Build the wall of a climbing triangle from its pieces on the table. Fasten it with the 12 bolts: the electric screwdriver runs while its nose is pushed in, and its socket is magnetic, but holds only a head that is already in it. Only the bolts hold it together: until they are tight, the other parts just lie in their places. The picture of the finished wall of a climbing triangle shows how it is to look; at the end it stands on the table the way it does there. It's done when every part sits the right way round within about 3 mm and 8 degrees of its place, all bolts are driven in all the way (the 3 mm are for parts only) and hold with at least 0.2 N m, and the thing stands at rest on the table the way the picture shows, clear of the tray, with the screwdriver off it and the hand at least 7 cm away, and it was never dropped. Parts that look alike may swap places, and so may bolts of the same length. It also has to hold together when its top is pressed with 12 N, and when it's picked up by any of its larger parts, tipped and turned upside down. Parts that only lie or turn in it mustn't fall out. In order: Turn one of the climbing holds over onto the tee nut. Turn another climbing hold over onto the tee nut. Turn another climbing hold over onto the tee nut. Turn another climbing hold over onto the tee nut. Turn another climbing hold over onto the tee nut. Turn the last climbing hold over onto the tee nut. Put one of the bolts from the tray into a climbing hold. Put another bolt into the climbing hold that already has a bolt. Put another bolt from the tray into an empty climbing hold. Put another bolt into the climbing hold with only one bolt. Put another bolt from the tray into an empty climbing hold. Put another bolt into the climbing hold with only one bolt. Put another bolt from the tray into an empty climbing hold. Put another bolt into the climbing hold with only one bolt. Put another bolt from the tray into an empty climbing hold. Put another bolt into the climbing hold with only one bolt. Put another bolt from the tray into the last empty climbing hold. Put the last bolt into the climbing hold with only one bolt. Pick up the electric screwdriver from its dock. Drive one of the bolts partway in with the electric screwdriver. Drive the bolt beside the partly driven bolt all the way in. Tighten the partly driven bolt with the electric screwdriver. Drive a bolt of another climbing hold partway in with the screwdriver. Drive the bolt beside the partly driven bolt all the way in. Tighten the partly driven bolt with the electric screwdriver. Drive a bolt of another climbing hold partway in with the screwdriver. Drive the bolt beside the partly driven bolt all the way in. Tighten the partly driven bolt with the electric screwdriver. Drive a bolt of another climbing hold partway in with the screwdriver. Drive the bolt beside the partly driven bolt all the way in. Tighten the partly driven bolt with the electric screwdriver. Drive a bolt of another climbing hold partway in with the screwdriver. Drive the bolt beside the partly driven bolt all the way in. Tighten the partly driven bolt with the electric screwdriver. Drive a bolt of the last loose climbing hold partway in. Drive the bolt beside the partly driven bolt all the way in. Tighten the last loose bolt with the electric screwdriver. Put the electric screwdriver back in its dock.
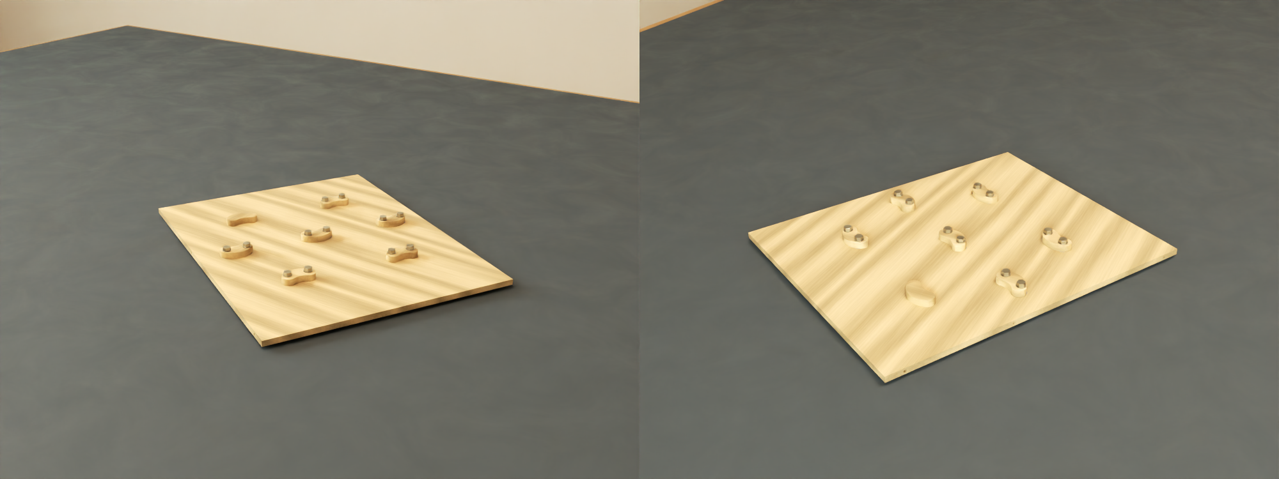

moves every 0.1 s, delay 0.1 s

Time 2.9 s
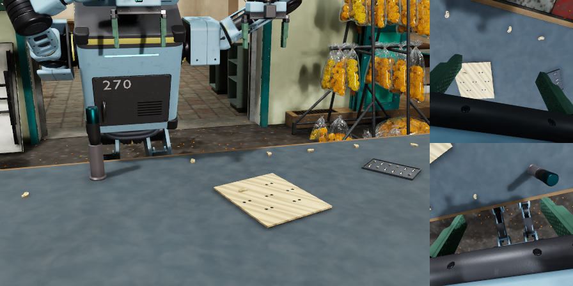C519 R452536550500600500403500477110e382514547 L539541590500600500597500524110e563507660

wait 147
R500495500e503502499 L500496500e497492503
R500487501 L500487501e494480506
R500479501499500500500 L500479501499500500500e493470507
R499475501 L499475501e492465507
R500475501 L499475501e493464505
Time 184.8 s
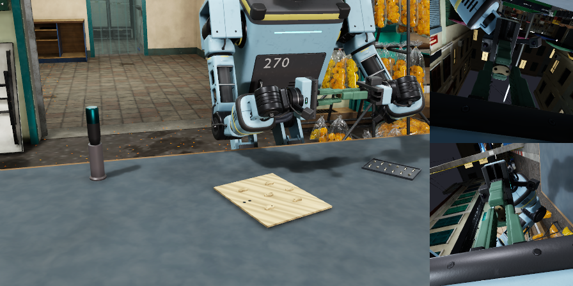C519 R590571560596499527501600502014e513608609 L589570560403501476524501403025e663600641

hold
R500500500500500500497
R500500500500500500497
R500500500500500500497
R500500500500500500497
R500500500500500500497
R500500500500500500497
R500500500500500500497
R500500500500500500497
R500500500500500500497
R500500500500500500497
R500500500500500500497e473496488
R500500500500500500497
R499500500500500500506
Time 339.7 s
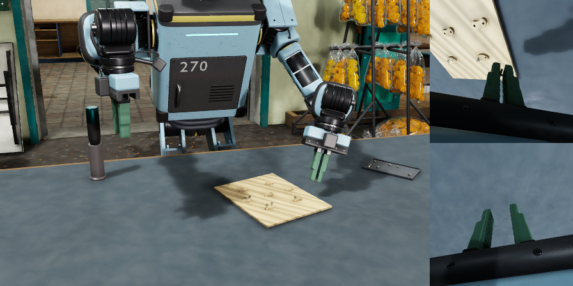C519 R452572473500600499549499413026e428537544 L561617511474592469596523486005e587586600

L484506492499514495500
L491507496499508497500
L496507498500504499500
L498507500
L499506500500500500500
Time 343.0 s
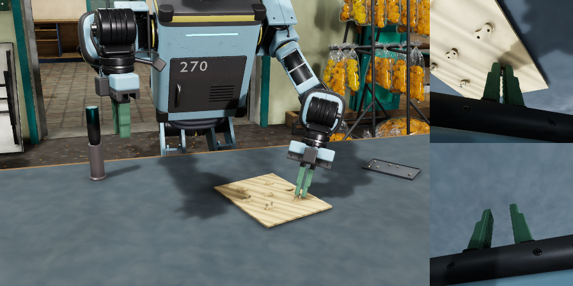C519 R452572473500600499549499413026e428537544 L555625508475593474593516467005e583585598

hold
hold
hold
Le495504501
hold
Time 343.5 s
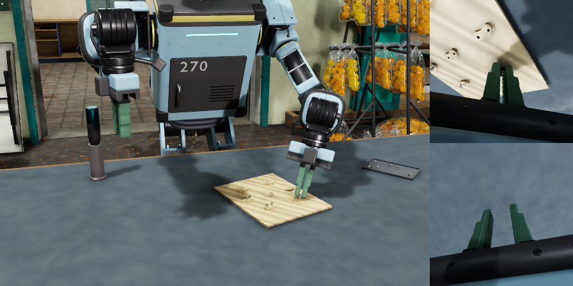C519 R452572473500600499549499413026e428537544 L555625508475593473593515467005e582586598

hold
hold
hold
hold
L500501500
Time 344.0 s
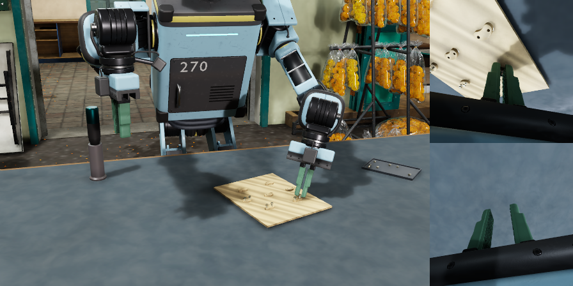C519 R452572473500600499549499413026e428537544 L555625508475593473593515467005e582586598

hold
hold
hold
hold
hold
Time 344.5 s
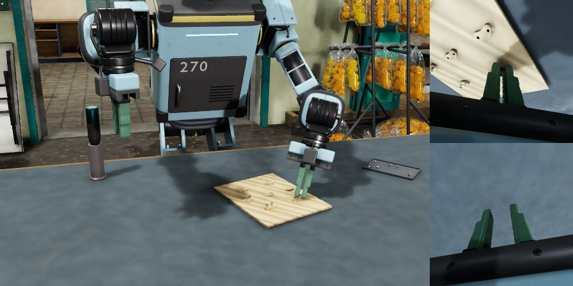C519 R452572473500600499549499413026e428537544 L555625508475593474593515467005e582586598

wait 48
L500500500500500500515
L500500500500500500506
hold
L500500500500500500496
hold
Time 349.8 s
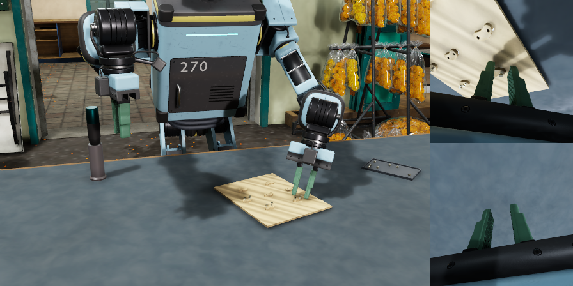C519 R452572473500600499549499413026e428537544 L555625508475593474593515467020e582586598

hold
L500500500500500500496
hold
hold
hold
